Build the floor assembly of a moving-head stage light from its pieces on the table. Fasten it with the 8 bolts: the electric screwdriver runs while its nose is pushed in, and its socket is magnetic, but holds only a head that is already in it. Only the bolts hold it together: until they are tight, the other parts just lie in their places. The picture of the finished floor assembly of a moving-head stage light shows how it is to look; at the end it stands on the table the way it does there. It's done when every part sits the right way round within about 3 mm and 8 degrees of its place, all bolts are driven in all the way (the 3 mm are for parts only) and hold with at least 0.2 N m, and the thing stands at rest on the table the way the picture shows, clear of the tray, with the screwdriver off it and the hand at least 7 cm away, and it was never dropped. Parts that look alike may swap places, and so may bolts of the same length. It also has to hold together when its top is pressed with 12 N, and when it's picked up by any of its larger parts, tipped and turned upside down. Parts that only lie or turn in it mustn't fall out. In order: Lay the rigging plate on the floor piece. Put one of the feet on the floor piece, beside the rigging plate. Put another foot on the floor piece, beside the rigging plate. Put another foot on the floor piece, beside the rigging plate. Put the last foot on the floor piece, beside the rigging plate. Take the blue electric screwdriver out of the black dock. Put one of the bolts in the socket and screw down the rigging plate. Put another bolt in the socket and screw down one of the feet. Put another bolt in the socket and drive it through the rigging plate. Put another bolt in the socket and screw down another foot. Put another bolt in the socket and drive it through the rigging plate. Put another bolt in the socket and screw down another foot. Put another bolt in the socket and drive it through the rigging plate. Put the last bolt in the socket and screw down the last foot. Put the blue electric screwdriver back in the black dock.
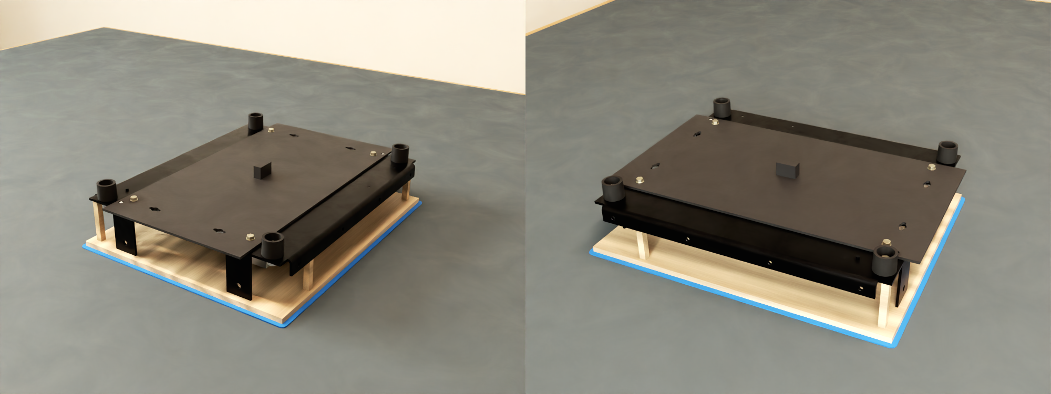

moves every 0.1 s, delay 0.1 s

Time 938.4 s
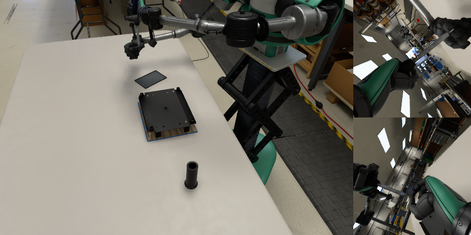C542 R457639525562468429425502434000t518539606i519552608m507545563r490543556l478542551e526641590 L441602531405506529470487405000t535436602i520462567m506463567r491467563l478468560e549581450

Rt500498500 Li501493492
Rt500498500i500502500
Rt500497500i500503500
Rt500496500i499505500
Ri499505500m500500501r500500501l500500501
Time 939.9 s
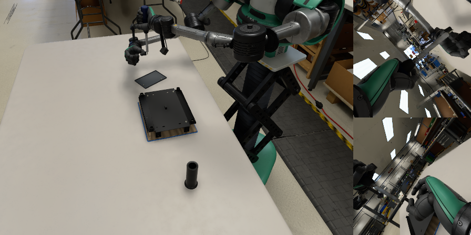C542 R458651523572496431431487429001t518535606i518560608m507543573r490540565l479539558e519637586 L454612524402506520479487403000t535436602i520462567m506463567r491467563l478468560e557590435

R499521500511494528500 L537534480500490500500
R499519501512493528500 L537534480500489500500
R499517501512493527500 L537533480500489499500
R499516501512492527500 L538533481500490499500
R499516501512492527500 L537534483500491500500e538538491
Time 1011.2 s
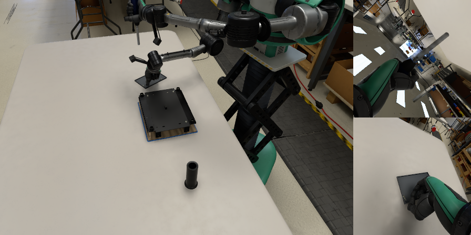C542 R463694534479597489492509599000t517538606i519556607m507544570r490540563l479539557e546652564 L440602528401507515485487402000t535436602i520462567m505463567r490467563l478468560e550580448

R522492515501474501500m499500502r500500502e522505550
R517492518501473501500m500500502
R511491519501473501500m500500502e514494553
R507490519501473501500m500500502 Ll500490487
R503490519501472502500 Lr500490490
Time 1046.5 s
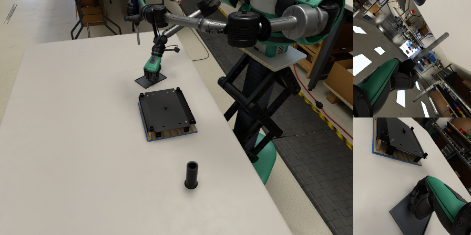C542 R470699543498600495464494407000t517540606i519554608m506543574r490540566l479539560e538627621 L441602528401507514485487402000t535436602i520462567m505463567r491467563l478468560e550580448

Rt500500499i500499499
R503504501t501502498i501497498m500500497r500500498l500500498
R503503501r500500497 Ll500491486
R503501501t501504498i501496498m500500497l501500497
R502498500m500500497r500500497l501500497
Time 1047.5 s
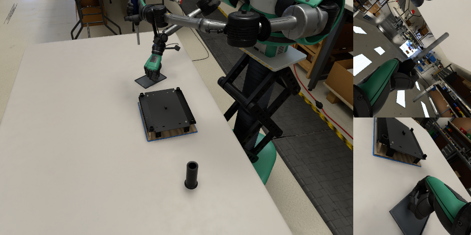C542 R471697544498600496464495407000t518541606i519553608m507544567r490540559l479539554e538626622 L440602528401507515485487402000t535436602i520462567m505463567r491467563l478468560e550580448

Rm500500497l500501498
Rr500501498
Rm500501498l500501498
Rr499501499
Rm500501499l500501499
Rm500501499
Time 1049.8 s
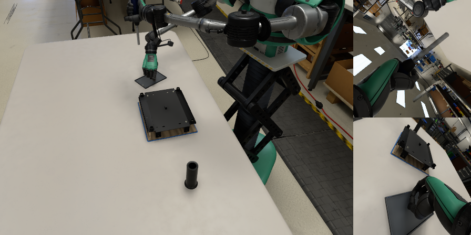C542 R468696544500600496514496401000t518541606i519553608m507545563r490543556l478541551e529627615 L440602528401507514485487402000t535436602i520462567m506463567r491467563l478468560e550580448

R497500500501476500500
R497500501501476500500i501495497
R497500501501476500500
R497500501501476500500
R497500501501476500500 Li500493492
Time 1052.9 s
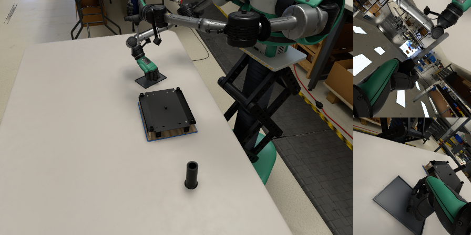C542 R466697545502600499581498441003t517534606i518560608m507544574r490540566l479539559e512627594 L440602528401507515485487402000t535436602i520462567m506463567r491467563l478468560e550580448

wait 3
Ri500499500
R500498500500501500500 Lm499491491r499490490
R499495501500503500500t500502499i500497498m500500499r500500499l500500499
R498492504500509499500t501505498i501495497m500500497r500500497l500500497
R497490506499516498500l501500497
R496489508499522497500m500500497r500500497
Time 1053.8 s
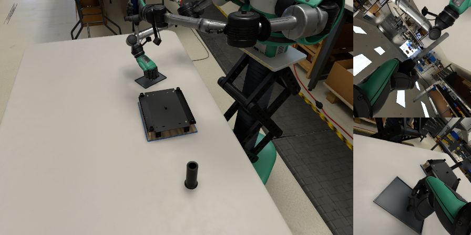C542 R465694547504600498570496429000t518538604i519555605m507544572r490540563l479539557e514627598 L440602528401507515485487402000t535436602i520462567m505463567r491467563l478468560e550580448

R496489509500527497500t500502500i500498500m500500497r500500497l501501498
R496490509500529497500m500500497l500500498 Ll500490488
R496490509500530496500t500502500i500498500m500500497r500500497l500500498
R496491509499530496500t499497502i499503502m499500502r500500505l500499504e516494526 Lm500491492
R496492508499530497500 Ll500490487
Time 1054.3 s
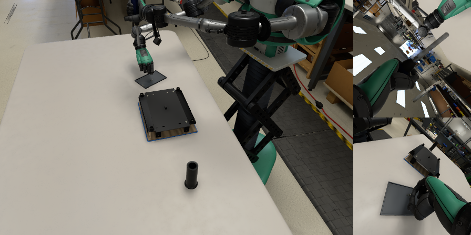C542 R463689551508600496529493405000t518540605i519554606m507544568r490540561l479539555e521625610 L440602528401507515485487402000t535436602i520462567m505463567r491467563l478468560e550580448

R496493508500530497500i499503502
R497493508500530497500m500500502
R498493507500530496500m500500502
R498494507499530496500m500500502
R498493507499530497500m500500502 Li501494491
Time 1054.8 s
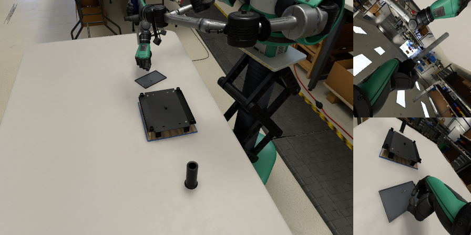C542 R461686555511599490475493403000t517536606i518557608m506544573r490540566l479539559e530621622 L440602528401507515485487402000t535436602i520462567m505463567r491467563l478468560e550580448

R498494507500530497500
R497493507500530497500
R497493507500530496500
R498493507500530496500 Ll499491487
R498493507500530497500
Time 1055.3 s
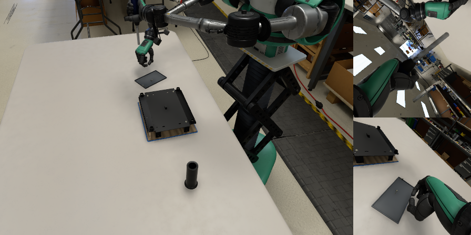C542 R459682558510598485429496430000t517536606i518557608m506543574r490540566l479539559e536612630 L440602528401507515485487402000t535436602i520462567m505463567r491467563l478468560e550580448

R498493506500528497500
R498494506500525497500 Li501493492m500491491
R498495505500520497500
R499496504500514498500
R500497502500508499500
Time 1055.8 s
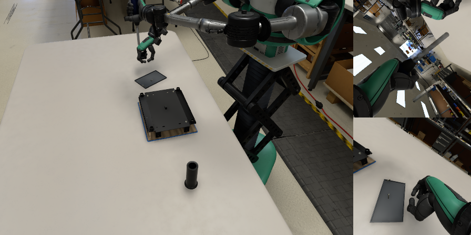C542 R458679561507598481406500465000t517536606i518557608m506543574r490540566l479539559e542615631 L440602528401507515485487402000t535436602i520462567m505463567r491467563l478468560e550580448

hold
R500500500 Lr498490491
hold
hold
Li500493492
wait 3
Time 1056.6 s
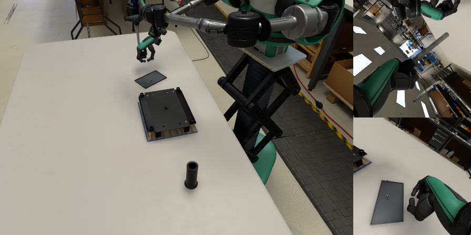C542 R458679561507598481406500466000t517536606i518557608m506543574r490540566l479539559e542615631 L440602528401507515485487402000t535436602i520462567m505463567r491467563l478468560e550580448

hold
Lm500491492r499490490
hold
hold
Li501493492
hold
hold
Ll500490486
Lr499490491
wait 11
Ll500490487
hold
hold
hold
hold
hold
Lm500491491
hold
hold
hold
Ll499491487
hold
hold
hold
Lr500490490
hold
hold
hold
Ll500490487
Lr499490490
hold
Lm499491492r498490491
hold
hold
hold
hold
hold
R501500500500501500500i500501500
R504500498500503500500 Lm500491492
R507502496500506500500
R509505495500512501500
R511507493500519501500
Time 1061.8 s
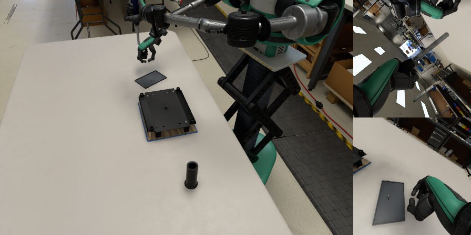C542 R460681560505598480403500475000t517536606i518558608m506544574r490540566l479539559e546620630 L440602528401507515485487402000t535436602i520462567m505463567r491467563l478468560e550580448

R513509492500524501500
R513509491501528501500
R512509491501530501500
R512510492500530501500e519533466
R512512492500530501500
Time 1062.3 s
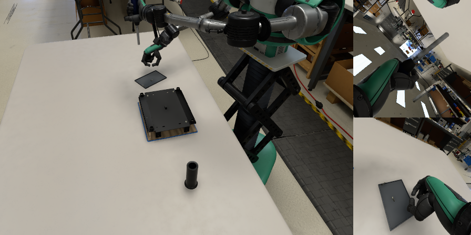C542 R466685556494598480403498523000t517536606i518558608m506544574r490540566l479539559e559638616 L440602528401507514485487402000t535436602i520462567m505463567r491467563l478468560e550580448

R512513492501529501500
R511513492501526501500
R510513493501521500500
R507514495501513500500
R503512498500506500500
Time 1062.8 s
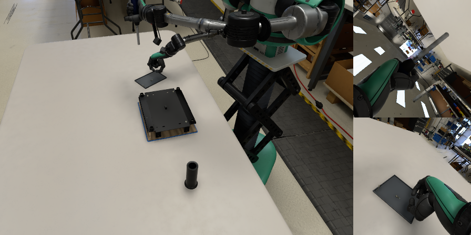C542 R471692553485598485420497560000t517536606i518558608m506544574r490540566l479539559e565648600 L440602528401507514485487402000t535436602i520462567m505463567r491467563l478468560e550580448

R501508500 Lm500491491
hold
hold
Lr499490490
hold
Ll499491487
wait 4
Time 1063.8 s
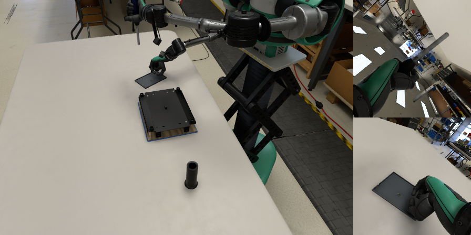C542 R471694553485598485421497561000t517536606i518558608m506544574r490540566l479539559e565648599 L440602528401507515485487402000t535436602i520462567m506463567r491467563l478468560e550580448

hold
Li501493493
Ll500490487
hold
Lm500491492
hold
hold
hold
hold
hold
Lr499489491
Li500493492
hold
hold
hold
hold
hold
hold
Lr499490490
Li501493492
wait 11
Li501494492
Lm500491491
R498501497e495500500
R495502493
R492506489500499500500
R490510485500498500500
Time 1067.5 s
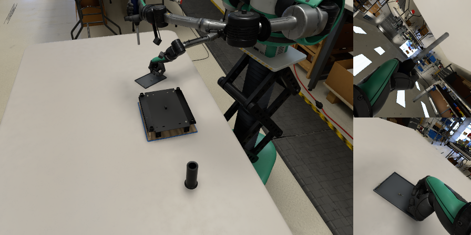C542 R470695551485598485421497561000t517536606i518558608m506544574r490540566l479539559e562649597 L440602528401507514485487402000t535436602i520462567m506463567r491467563l478468560e550580448

R491512487
R495511493 Lr498490491
R499507498
R501504501t501499501
R501504501
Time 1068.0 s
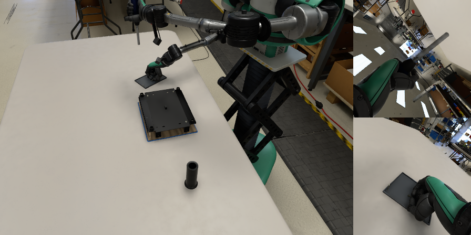C542 R467699547485598485420497560000t517537606i518558608m506544574r490540566l479539559e560650594 L441601528401507515485487402000t535436602i520462567m506463567r490467563l478468560e550580448

hold
R501504500501500500500t500498501 Lm499491492
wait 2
Rt500502501i500496500
Rt500504501i500495500
Lr499490490
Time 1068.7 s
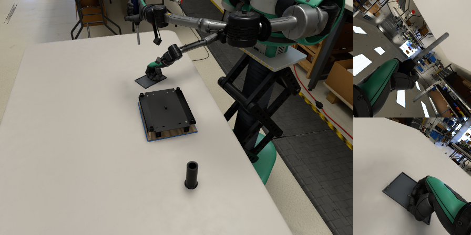C542 R467699547486598485420497560000t517538606i519556608m506544574r490540566l479539559e560650594 L441601528401507515485487402000t535436602i520462567m505463567r490467563l478468560e550580448

Ri501495500 Li500493492
Rt500504500
R500502501t500499500i500499499
Rt500502498i500498498m500500499r500500499l500500499
R500501501t501504497i501495496m500500497r500500497l500500497 Lm500491492
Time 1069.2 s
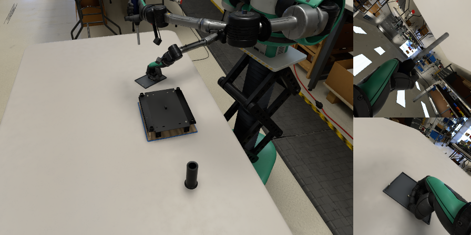C542 R467699547485598485420497560000t518540606i519553608m506544574r490540566l479539559e560650594 L441602528401507515485487402000t535436602i520462567m505463567r490467562l478468560e550580448

R500499501i501495497l501500497
R501497501m500500497r500500497
R500498500m500500497r500500497l501501498
R500496500m500500497l500500498
R500493500t500505498m500500497r500500497l500500498
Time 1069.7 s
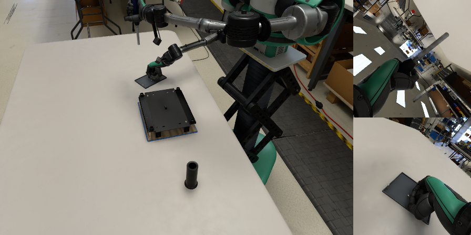C542 R467699547485598486420497560000t518540606i519553608m506544569r490540562l479539556e560650594 L440602528401507515485487402000t535436602i520462567m505463567r490467563l478468560e550580448

Rm500500497r500500497l500500498 Lm500491491
Rm500500497l500501498
Rm500500497r500501497l500501498 Li501493492r499490491
Rt500504498m500500497
Rm500501498l500501499
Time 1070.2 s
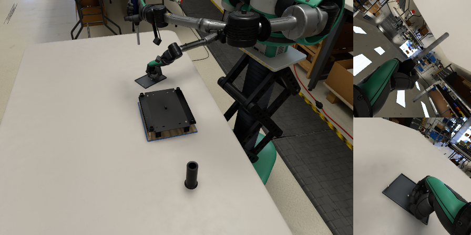C542 R467697547485598485420497560000t518540606i519553608m506544564r490541557l479540552e560650594 L440602528401507515485487402000t535436602i520462567m505463567r491467563l478468560e550580448

Rm500501498r500501499l500501499
hold
Rr499501499l500501499
Rr499501499
hold
Rr500501500
hold
Rr500501500
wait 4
R500497499
R500494499 L501499500
R500492499498499500500 Lm500491492
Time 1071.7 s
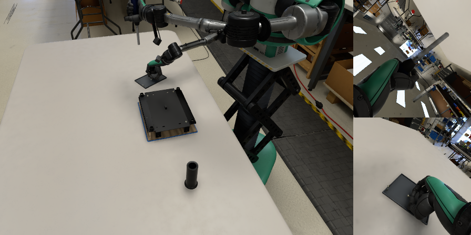C542 R467696547485598485420497560000t518540606i519553608m506545562r490543556l478542551e560650594 L440602528401507515485487402000t535436602i520462567m505463567r491467563l478468560e550580448

R499491499496498501500
R498489498494498501500
R498487497493497501500 Lr500490490
R498486495491496501500e501496510
R498485495489495501500
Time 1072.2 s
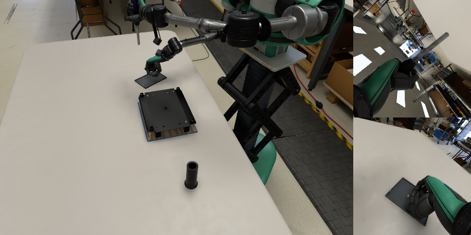C542 R466690545485595474417502556000t518540606i519553608m506545562r490543556l478542551e561649597 L441602528401507515485487402000t535436602i520462567m506463567r491467563l478468560e550580448

R497484496488495501500
R497484497487494501500 Lr499490491
R496483495485493502500
R496483495483493502500
R497484495483493502500
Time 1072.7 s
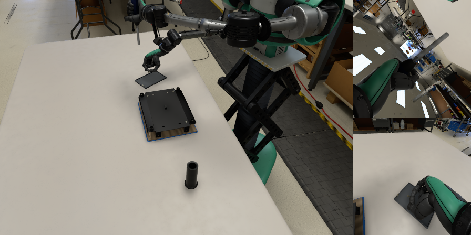C542 R464681541488584447411514543000t518540606i519553608m506545562r490543556l478542551e562646603 L441602528401507515485487402000t535436602i520462567m506463567r491467563l478468560e550580448

R497486496483493502500
R496487496483493502500 Lr498490490
R496487496483492502500
R497487496483492502500
R498488497483493502500e495487519
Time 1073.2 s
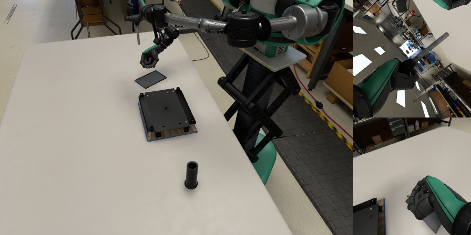C542 R462674538495564423405521525000t518540606i519553608m506545562r490543556l478542551e562642611 L441602528401507515485487402000t535436602i520462567m506463567r491467563l478468560e550580448

R498489496483493502500
R497488496483492502500
R497488496483492502500
R497489496483493502500
R496489495483493501500 Ll499491487
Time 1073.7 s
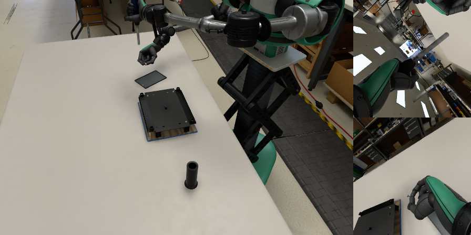C542 R461668535504541409403523507000t518540606i519553608m506545562r490543556l478542551e557635619 L441602528401507515485487402000t535436602i520462567m506463567r491467563l478468560e550580448

R496488494483493501500
R496487494483493502500
R497487494482493502500
R496486494482493502500
R496486494483492502500
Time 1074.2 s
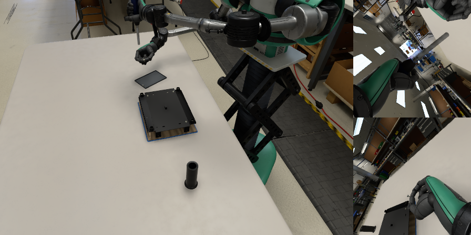C542 R459659531516509402403519486000t518540606i519552608m506545562r490543556l478542551e556642610 L441602528401507514485487402000t535436602i520462567m506463567r490467563l478468560e550580448

R496485494484492502500
R496485493484493502500
R496485492484494502500 Ll500490487
R496485492485494502500
R497485493487494502500 Lr499489491
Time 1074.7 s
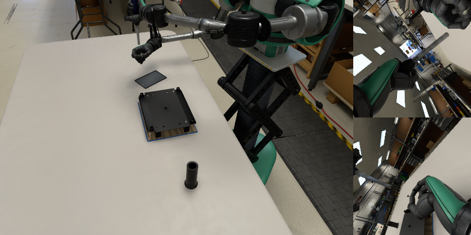C542 R458651528527485405405510471000t518540606i519552608m506545562r490543556l478542551e550648597 L441602528401507514485487402000t535436602i520462567m506463567r491467563l478468560e550580448

R497485494489495501500
R497486494490496501500
R498487495492496501500
R499489495493497501500
R499490496495498500500
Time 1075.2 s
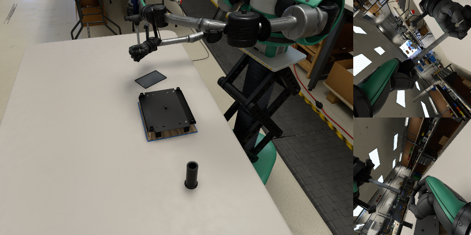C542 R457644525535470411407503463000t518540606i519552608m506545562r490543556l478542551e545649591 L441602528401507514485487402000t535436602i520462567m506463567r491467563l478468560e550580448

R499492498497499500500
R500493500
hold
Lr499490490
hold
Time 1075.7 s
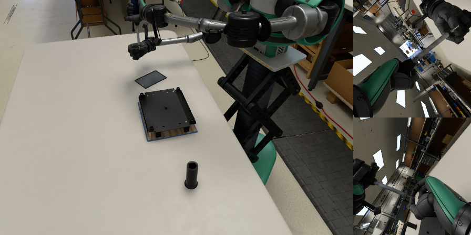C542 R456642525536468412408502462000t518540606i519552608m506545562r490543556l478542551e544649590 L441602528401507515485487402000t535436602i520462567m506463567r491467563l478468560e550580448

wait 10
Rt501504498
hold
hold
hold
hold
Lm499491491
hold
hold
hold
hold
Lm500491491
hold
hold
hold
hold
hold
hold
hold
Lm500491492r498490491
hold
hold
hold
hold
hold
hold
hold
Lr499490491
hold
hold
hold
hold
hold
hold
Lr499490490
hold
R500499499 L501499501500501500500
R500499499500499500500 L501500501500503500500
R500499500500498500500 L501500503500507500500
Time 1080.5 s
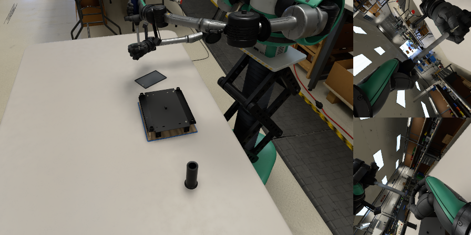C542 R456641525536468412408502462000t518540606i519552608m506545562r490543556l478542551e544649590 L441602529401507516484487402000t535436602i520462567m505463567r491467563l478468560e550581448

R501498501500497500500 L501499505500511499500
R501497501 L501499505500512499500i501493492
R501497500500499500500 L501498503500509500500
R501498500500499500500 L501499501
hold
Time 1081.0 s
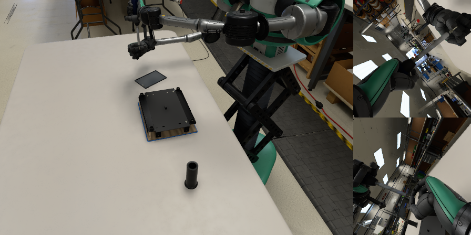C542 R457641525539468414409502458000t518540606i519552608m506545562r490543556l478542551e543648591 L441602531405507531468487406000t535436602i520462567m505463567r491467563l478468560e549581450

L501499500499501499500
hold
R500500500
hold
hold
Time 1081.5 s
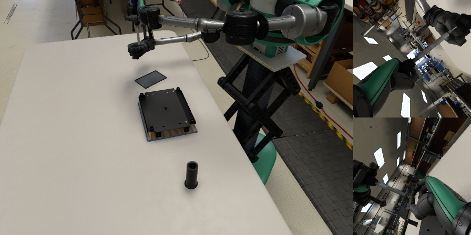C542 R457641525539468414409502458000t518540606i519552608m506545562r490543556l478542551e542648591 L441602531406507532467487406000t535436602i520462567m505463567r491467563l478468560e549580450

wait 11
Lr499489491
hold
hold
hold
hold
hold
hold
hold
hold
hold
Lr499490490
hold
hold
hold
hold
hold
Lm500491491
hold
hold
hold
hold
hold
Li500493492
hold
Ri501496498 Ll500490488
hold
R501498500
R501497499500498500500
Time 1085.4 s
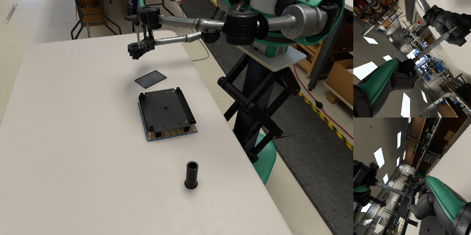C542 R457641525539468414409502458000t518540606i519552608m506545562r490543556l478542551e542648591 L441602531406507532467487406000t535436602i520462567m506463567r491467563l478468560e549580450

R501497499
R500497499500498500500
Lm500491492l499491487
hold
Li501493492
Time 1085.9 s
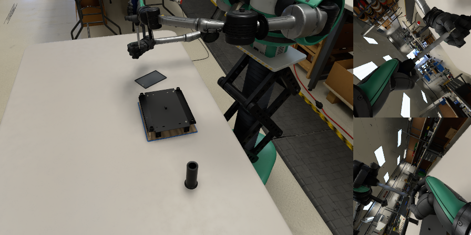C542 R457640525541468415410502456000t518540606i519552608m506545562r490543556l478542551e541648591 L441602531406507532467487406000t535436602i520462567m506463567r490467563l478468560e549580450

hold
hold
hold
hold
Lr498490491
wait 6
Lr499490490
Ll500490487
hold
hold
hold
hold
hold
Lm499491491
hold
hold
R500498500 Lr499490490
R500497501
R500497501500499500500
R501498501500497500500t501505497i500495497 Lm500491491
R500498500500495500500
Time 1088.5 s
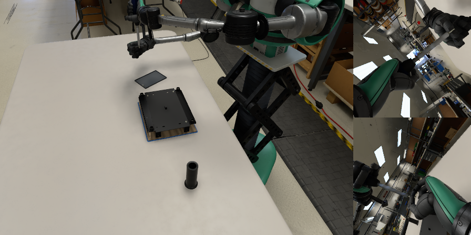C542 R457639525542468415411502455000t518540606i519552608m506545562r490543556l478542551e540647591 L441602531406507532467487406000t535436602i520462567m505463567r491467563l478468560e549580450

R499499499500492501500 Ll500491486
R499499498500489501500
R500499498500487500500t501505498 L500500500
R500499499501487500500
R500499500500487500500
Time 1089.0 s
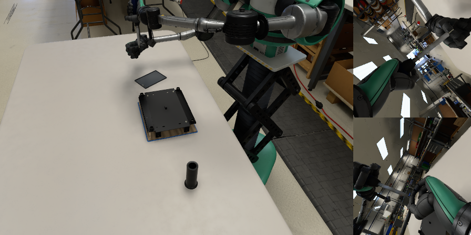C542 R457639525556467424420502440000t518540606i519552608m506545562r490543556l478542551e530643589 L441602531406507532467487406000t535436602i520462567m505463567r491467562l478468560e549580451

R500499500500489500500
R500499499500492500500
R500500499501495500500t501505497
hold
R501501500 L501499500501499500500m500491492
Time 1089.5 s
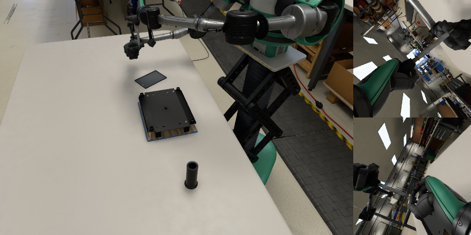C542 R457639525567468433430502429000t518540606i519552608m506545562r490543556l478542551e523640587 L441602531406507532467486407000t535436602i520462567m505463567r491467562l478468560e549580451

R501502500 Lr499489491
hold
hold
hold
Ll499490487
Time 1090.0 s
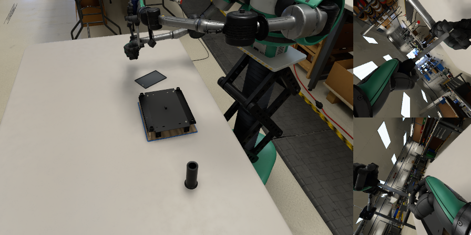C542 R457639525567468433430502429000t519540606i519552608m506545562r490543556l478542551e523640587 L441602531405507531468487406000t535436602i520462567m505463567r491467563l478468560e549581450

hold
hold
Rt500505497
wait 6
Li501493492l500490487
hold
Ri501495497
Rt499505497 Lr499490490
hold
hold
